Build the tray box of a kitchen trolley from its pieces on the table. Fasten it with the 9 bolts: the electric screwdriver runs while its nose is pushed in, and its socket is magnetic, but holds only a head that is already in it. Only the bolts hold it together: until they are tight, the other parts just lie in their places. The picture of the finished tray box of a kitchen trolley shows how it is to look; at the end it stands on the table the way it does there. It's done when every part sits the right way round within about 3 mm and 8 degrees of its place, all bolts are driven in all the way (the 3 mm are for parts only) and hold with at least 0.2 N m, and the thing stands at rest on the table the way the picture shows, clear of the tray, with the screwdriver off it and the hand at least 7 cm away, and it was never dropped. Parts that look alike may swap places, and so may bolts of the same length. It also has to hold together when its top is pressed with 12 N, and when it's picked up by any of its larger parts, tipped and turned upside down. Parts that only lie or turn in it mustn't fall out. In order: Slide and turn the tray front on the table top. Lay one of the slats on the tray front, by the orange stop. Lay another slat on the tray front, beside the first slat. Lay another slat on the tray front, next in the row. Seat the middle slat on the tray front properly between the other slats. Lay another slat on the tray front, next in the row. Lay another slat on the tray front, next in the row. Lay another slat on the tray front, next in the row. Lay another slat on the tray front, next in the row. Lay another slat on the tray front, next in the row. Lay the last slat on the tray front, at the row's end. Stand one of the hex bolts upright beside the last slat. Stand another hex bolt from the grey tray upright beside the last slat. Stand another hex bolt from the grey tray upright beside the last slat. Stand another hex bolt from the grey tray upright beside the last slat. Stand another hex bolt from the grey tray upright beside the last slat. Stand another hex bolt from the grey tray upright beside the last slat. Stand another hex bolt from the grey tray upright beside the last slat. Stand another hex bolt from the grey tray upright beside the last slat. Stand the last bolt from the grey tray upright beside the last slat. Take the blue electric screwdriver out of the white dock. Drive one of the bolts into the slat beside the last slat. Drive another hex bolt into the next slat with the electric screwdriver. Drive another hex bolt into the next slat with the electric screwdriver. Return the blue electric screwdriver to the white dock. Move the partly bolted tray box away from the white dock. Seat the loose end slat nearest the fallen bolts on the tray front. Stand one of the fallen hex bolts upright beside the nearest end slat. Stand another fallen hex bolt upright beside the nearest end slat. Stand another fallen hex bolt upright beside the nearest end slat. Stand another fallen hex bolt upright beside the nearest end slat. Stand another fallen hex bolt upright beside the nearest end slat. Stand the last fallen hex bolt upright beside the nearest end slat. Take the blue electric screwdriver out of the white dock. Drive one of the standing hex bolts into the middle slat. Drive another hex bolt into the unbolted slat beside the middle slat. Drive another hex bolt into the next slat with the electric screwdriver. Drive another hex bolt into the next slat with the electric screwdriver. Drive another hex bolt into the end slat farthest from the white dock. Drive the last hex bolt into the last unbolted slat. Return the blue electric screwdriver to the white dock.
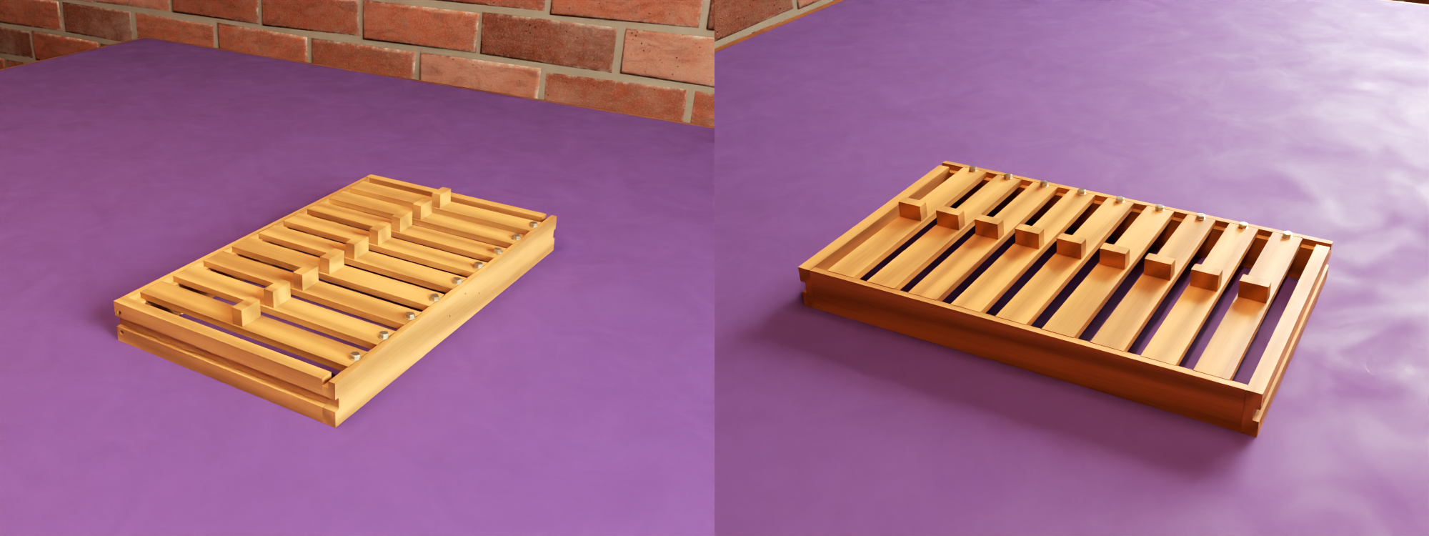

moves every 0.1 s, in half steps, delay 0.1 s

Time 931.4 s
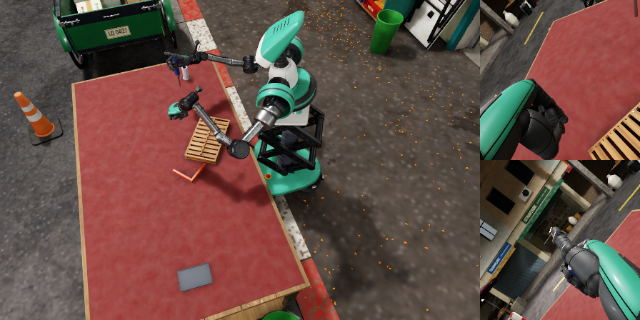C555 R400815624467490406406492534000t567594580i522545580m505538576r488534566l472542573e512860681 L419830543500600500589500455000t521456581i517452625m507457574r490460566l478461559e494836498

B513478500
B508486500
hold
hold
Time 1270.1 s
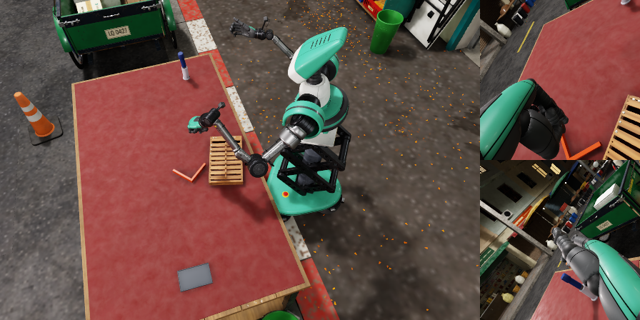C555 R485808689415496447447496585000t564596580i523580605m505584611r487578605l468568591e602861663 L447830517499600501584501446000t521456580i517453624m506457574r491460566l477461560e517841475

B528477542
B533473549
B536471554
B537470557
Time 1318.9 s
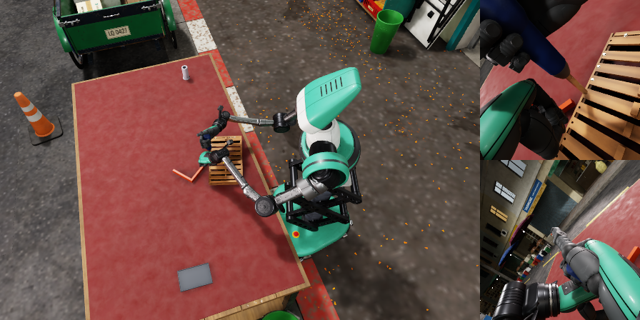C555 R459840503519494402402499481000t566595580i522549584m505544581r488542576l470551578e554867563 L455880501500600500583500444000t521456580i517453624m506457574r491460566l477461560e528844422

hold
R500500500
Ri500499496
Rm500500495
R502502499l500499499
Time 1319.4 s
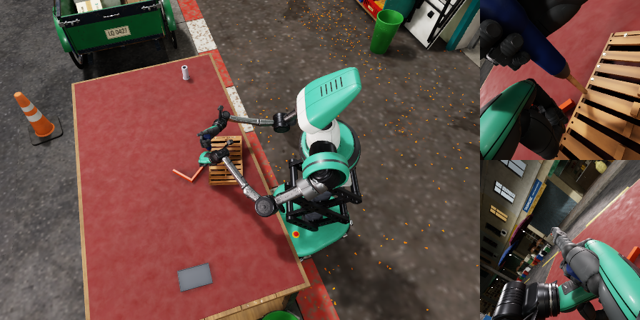C555 R459840503519495402402499481000t566595580i522549584m505544581r488542576l471551578e555867563 L455880501500600500583500444000t521456580i517453624m506457574r491460566l477461560e528844422

R502504499
R501506497m500500494r500500496
hold
R500506500 L500500500
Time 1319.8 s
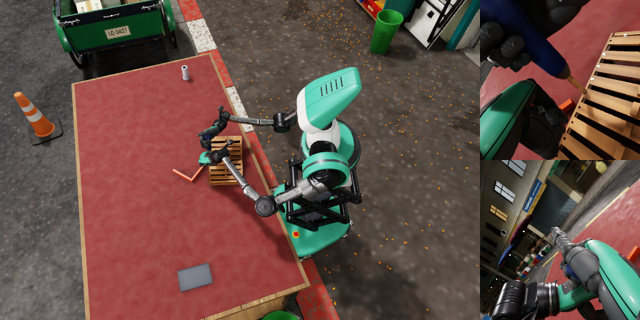C555 R459840503519495402402498481000t566595580i522549584m505544581r488542576l471550578e555867563 L455880501500600500583500444000t521456580i517453624m506457574r491460566l477461560e528844422

R500506500l500499499
hold
R500506500
R500508500r500500496
hold
R500506500
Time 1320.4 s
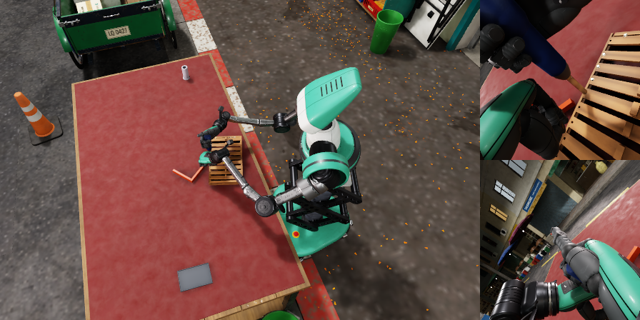C555 R459841503519495402402498481000t566595580i522549584m505543581r488541575l471550578e555867563 L455880501500600500583500444000t521456580i517453624m506457574r491460566l477461560e528845422

R500506500
hold
R500508500
hold
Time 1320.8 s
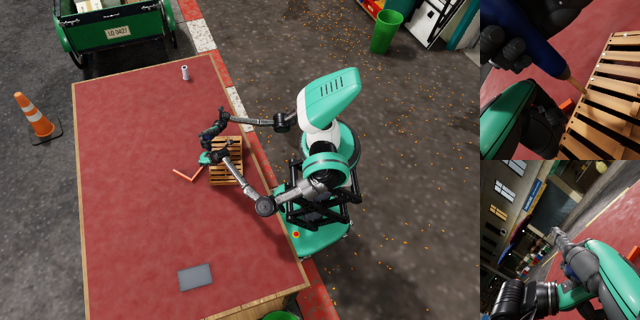C555 R459841503519496402402498481000t566595580i522549584m505543581r488541575l471550577e555867563 L455880501500600500583500444000t521456580i517453624m506457574r491460566l477461560e528845422

hold
hold
R500508500
hold
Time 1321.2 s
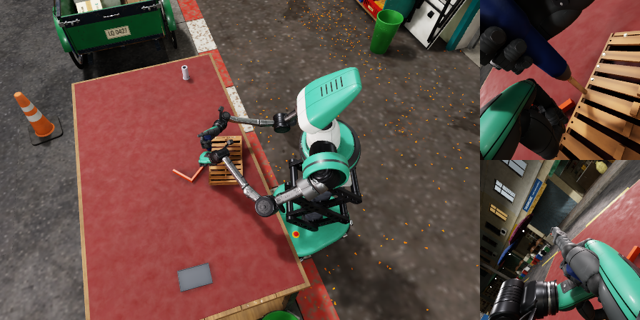C555 R459841503519496402402498481000t566595580i522549584m505543581r488541575l471550577e555867563 L455880501500600500583500444000t521456580i517453624m506457574r491460566l477461560e528845422

hold
hold
hold
hold
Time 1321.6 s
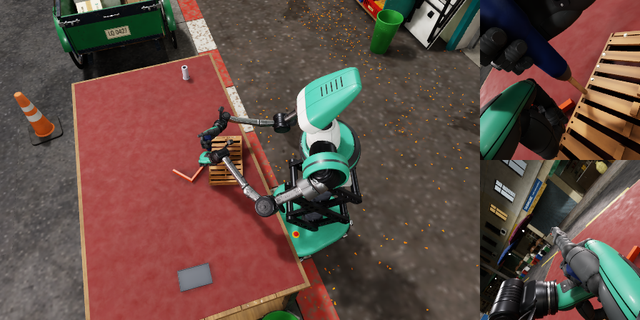C555 R459841503519496402402498481000t566595580i522549584m505543581r488541575l471550577e555867563 L455880501500600500583500444000t521456580i517453624m506457574r491460566l477461560e528845422

hold
hold
hold
Re502508480
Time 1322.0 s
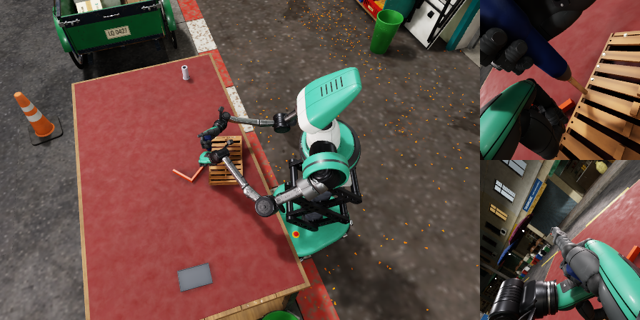C555 R459841503519496402402498481000t566595580i522549584m505543581r488541575l471550577e555867563 L455880501500600500583500444000t521456580i517453624m506457574r491460566l477461560e528845422

hold
hold
R500506500
R500508500
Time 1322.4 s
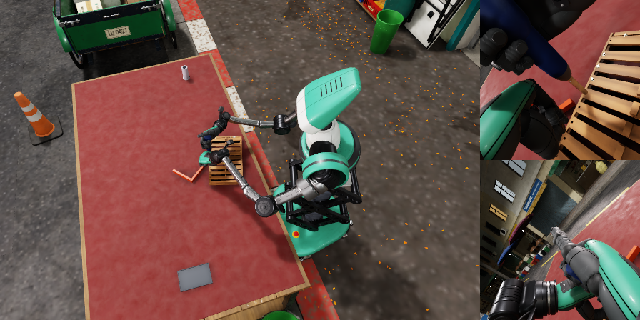C555 R459841503519496402402498481000t566595580i522549584m505543581r488541575l471550577e555868561 L455880501500600500583500444000t521456580i517453624m506457574r491460566l477461560e528845422

hold
R500508500
R500508500
R500508500
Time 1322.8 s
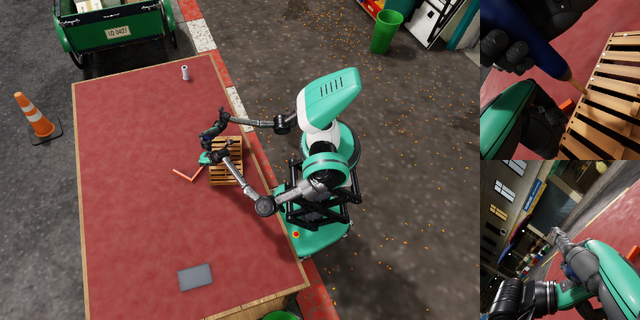C555 R459842502519496402402498481000t566595580i522549584m505543581r488541575l471550577e555868561 L455880501500600500583500444000t521456580i517453624m506457574r491460566l477461560e528845422

R500508500
hold
R500510500
hold
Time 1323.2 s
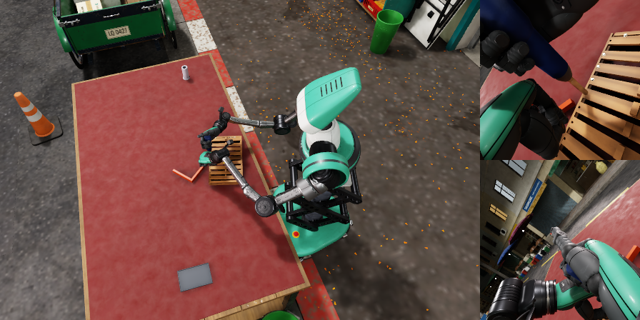C555 R459842502519496402402498481000t566595580i522549584m505543581r488541575l471550577e555868561 L455880501500600500583500444000t521456580i517453624m506457574r491460566l477461560e528845422

hold
hold
hold
Ri500499495r500500496l500499499
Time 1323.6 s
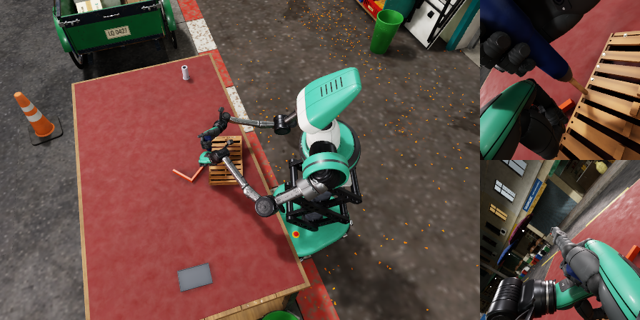C555 R459842502519496402402498481000t566595580i522548583m505543580r488541575l471549577e555868561 L455880501500600500583500444000t521456580i517453624m506457574r491460566l477461560e528845422

R498510501m500500494
hold
hold
hold
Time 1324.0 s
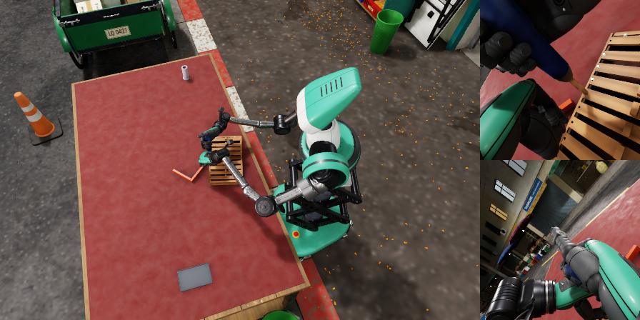C555 R459842502519496402402498481000t566595580i522548583m505542580r488540575l471549577e555868561 L455880501500600500583500444000t521456580i517453624m506457574r491460566l477461560e528845422

hold
hold
Rl500499499
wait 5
Re505504485
hold
hold
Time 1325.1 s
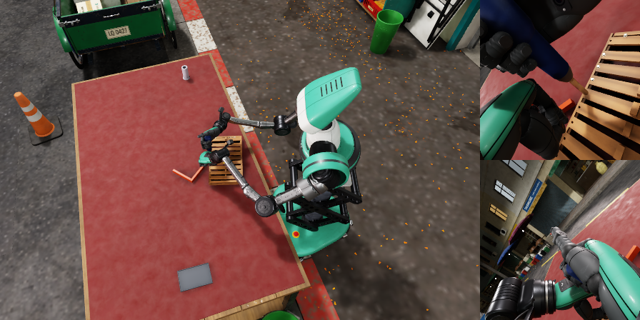C555 R459842502519496402402497481000t566595580i522547583m505542580r488540575l471548577e555868560 L455880501500600500583500444000t521456580i517453624m506457574r491460566l477461560e528845422

hold
Re503500505 L500500500
R498506501
R498502504e499498514
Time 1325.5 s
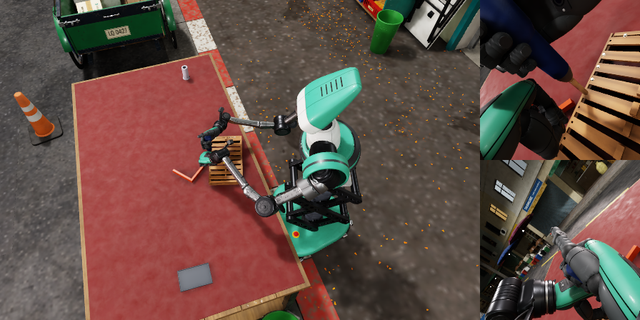C555 R459842502519496402402498481000t566595580i522547583m505542580r488540575l471548577e555868560 L455880501500600500583500444000t521456580i517453624m506457574r491460566l477461560e528845422

R494500506495500496500e498496520 L500500500
R488498511493500492500e492490523
R480496518490500490500l500499498e489486520
R470496529483500482500
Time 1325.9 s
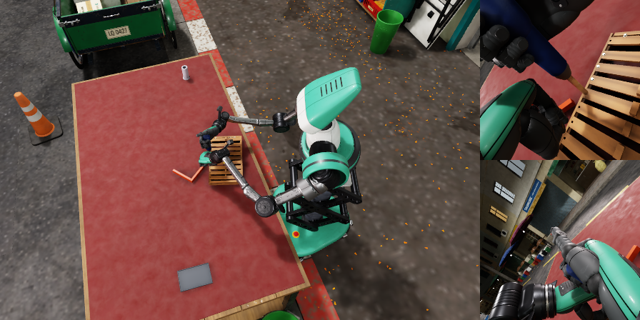C555 R457841504519492402402500481000t566595580i522547583m505542580r488540575l471548577e554867564 L455879501500600500583500444000t521456580i517453624m506457574r491460566l477461560e528845422

R465498536477500476500
R461502541475500473500
R460504539476500475500
R466504533477500476500r500500496
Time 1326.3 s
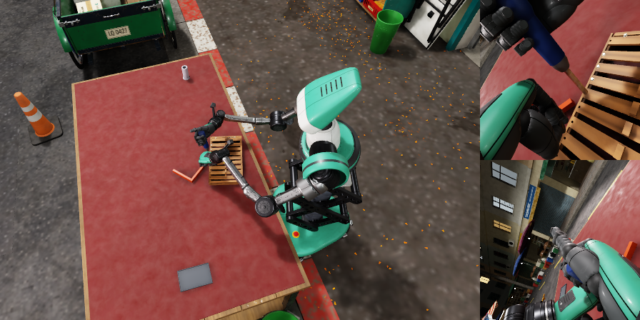C555 R450839511516474405403513480000t566595580i522547583m505542580r488540575l471548577e550864564 L455880501500600500583500444000t521456580i517453624m506457574r491460566l477461560e528845422

R472500528481502479500e487488505
R480494518
R491484512495500496500m500501494r500500496
R503476510
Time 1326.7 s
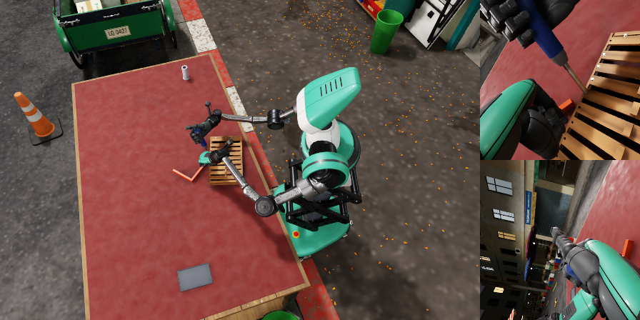C555 R444839517512462408405522478000t566595580i522547583m505542580r488540574l471548576e546861564 L455880501500600500583500444000t521456580i517453624m506457574r491460566l477461560e528844422

R512474514503500501500
R523478524509500508500 L502498503
R536482539515500514500 L504498511
R549486553519500521500 L507500528
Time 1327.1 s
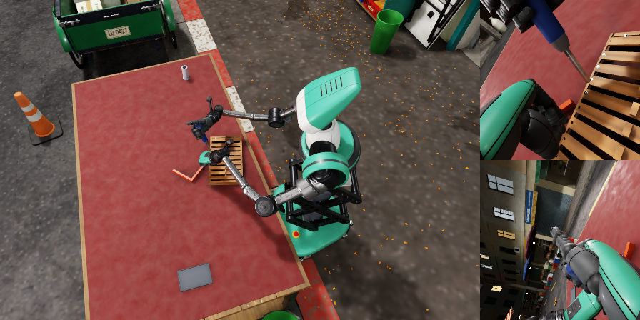C555 R447834521514466407404519479000t566595580i522547583m505542580r488540574l471548576e548861567 L455879502500600500583500444000t521456580i517453624m506457574r491460566l477461560e528844422

R557488562524500525500 L509500548
R558492564525500527500 L514500568500502500500
R553496560523500524500l500499499 L516498583
R543500547518498520500 L516500592
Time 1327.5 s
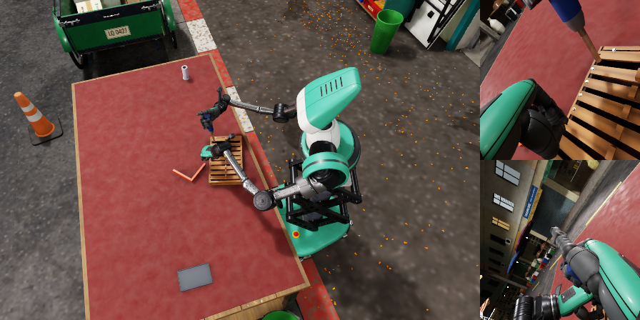C555 R459833534517485403402505482000t566595580i522547583m505542580r488539574l471548576e555863577 L457880514501600500583499444000t521456580i517453624m506457574r491460566l477461560e526844430

R531502533512498514500 L518500591
R517504518 L516500583
R507504508e506500510 L511498567501500502500
L508498546e497486534
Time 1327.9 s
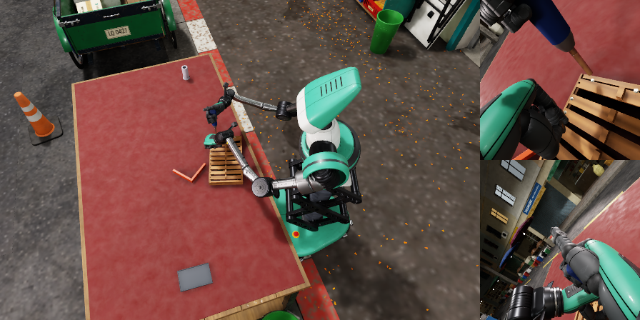C555 R465834540518493402402499482000t566595580i522547583m505542580r488539574l471547576e560863582 L460880532501600500583499444000t521456580i517453624m506457574r491460566l477461560e525843445

L506500527
R502496499 L502498511
L501500502
hold
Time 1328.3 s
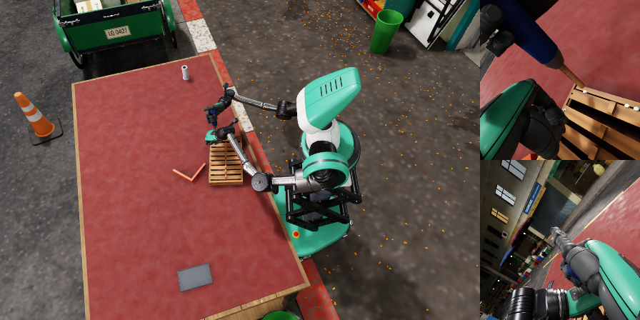C555 R465835540519493402402499481000t566595580i522547583m505542580r488539574l471547576e561863583 L461880537500600500583500444000t521456580i517453624m506457574r491460566l477461560e525840451

hold
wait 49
R500500500
R496510498
R493518495
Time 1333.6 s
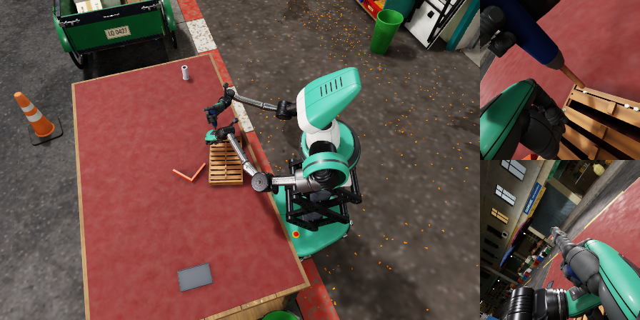C555 R465835540519493402402499481000t566595580i522547583m505542580r488539574l471547576e561863583 L461880538500600500583500444000t521456580i517453624m506457574r491460566l477461560e525841451

R494518497
R496516498
R499510498
R502506499
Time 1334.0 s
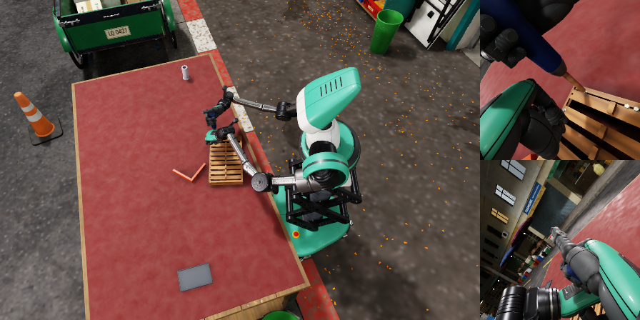C555 R463839539519493402402499481000t566595580i522547583m505542580r488539574l471547576e560863581 L461880538500600500583500444000t521456580i517453624m506457574r491460566l477461560e525841451

R502504499503500501500
R502504499
R502504499
hold
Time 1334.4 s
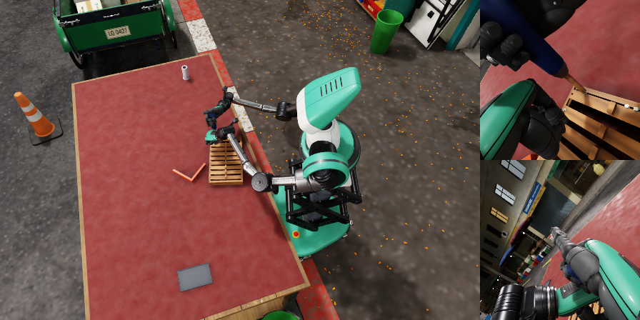C555 R463840539519494402402499481000t566595580i522547583m505542580r488539574l471547576e560863581 L461880537500600500583500444000t521456580i517453624m506457574r491460566l477461560e525840451

hold
R500504500500500500500
hold
hold
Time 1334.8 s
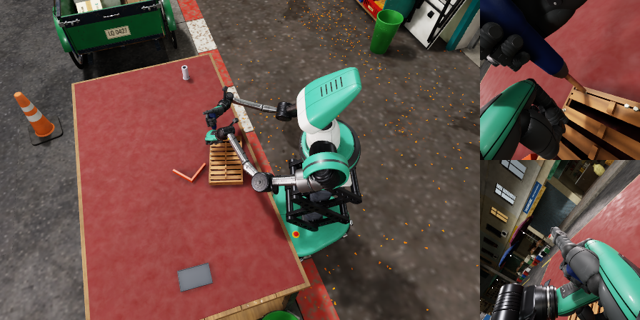C555 R463840539519494402402498481000t566595580i522547583m505542580r488539574l471547576e560863581 L461880537500600500583500444000t521456580i517453624m506457574r491460566l477461560e525841451

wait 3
R500504500
R500506500
R499508498
R499510498
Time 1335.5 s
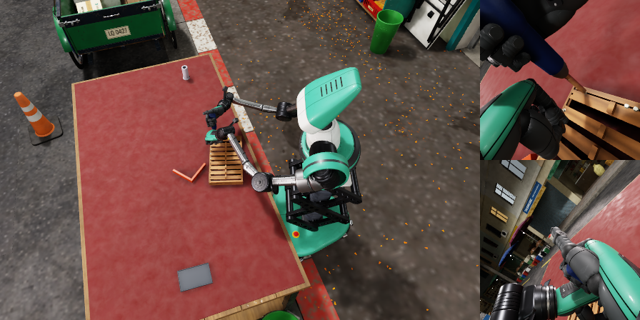C555 R463841539519494402402498481000t566595580i522547583m505542580r488539574l471547576e560863581 L461880537500600500583500444000t521456580i517453624m506457574r491460566l477461560e525841451

R500508500
Rr500500496
hold
hold
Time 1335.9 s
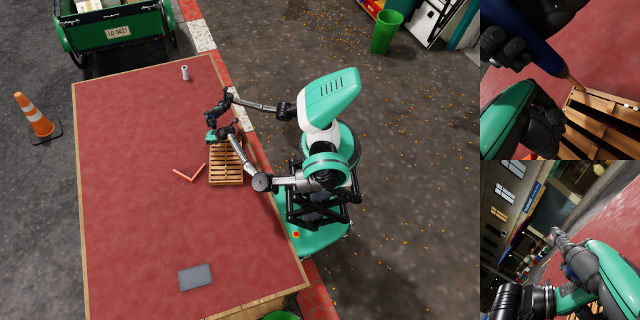C555 R463841539519495402402498481000t566595580i522547583m505542580r488539574l471547576e560863581 L461880537500600500583500444000t521456580i517453624m506457574r491460566l477461560e525841451

R500500500
R499498503
R499500503
Rl500499498
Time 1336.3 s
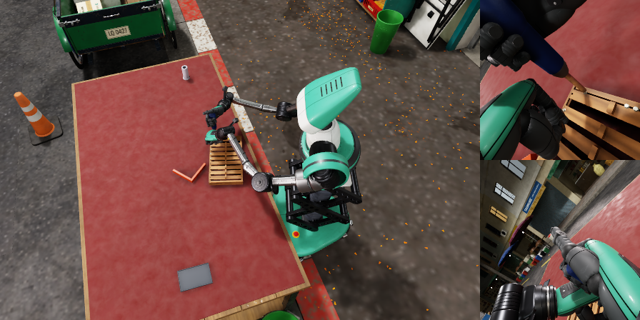C555 R463840539519495402402498481000t566595580i522547583m505542580r488539574l471547576e560863581 L461880537500600500583500444000t521456580i517453624m506457574r491460566l477461560e525841451

hold
R500502500
hold
hold
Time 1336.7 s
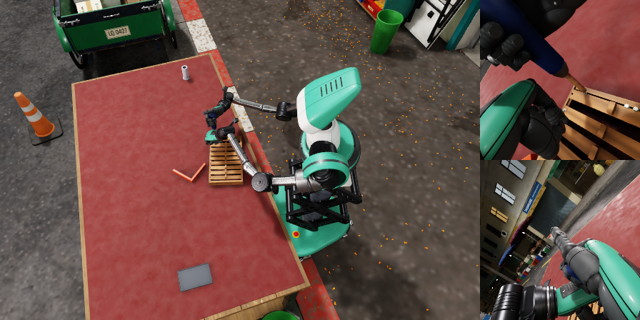C555 R463840539519494402402498481000t566595580i522547583m505542580r488539574l471547576e560863581 L461880537500600500583500444000t521456580i517453624m506457574r491460566l477461560e525841451

hold
R499498503
R499494503
R501490502i500499495
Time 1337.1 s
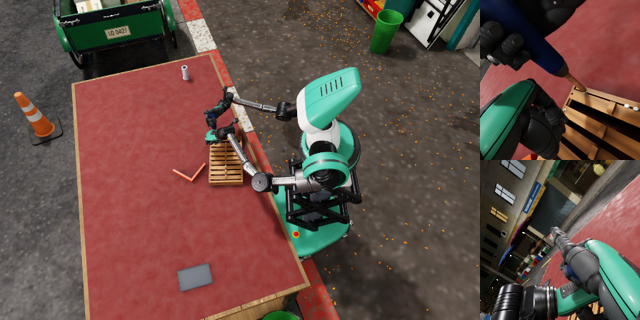C555 R463840539519494402402498481000t566595580i522547583m505542580r488539574l471547576e560863581 L461880537500600500583500444000t521456580i517453624m506457574r491460566l477461560e525841451

R502486499r500500496
R502484499m500501494
R500484500
R500484500
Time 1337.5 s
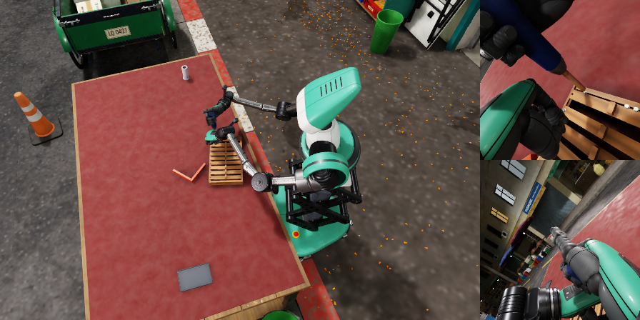C555 R463838540519494402402499481000t566595580i521547583m505541579r488539574l471546576e560863581 L461880538500600500583500444000t521456580i517453624m506457574r491460566l477461560e525841451

R502484499r500500496
R502484499
R502484499
R502484499
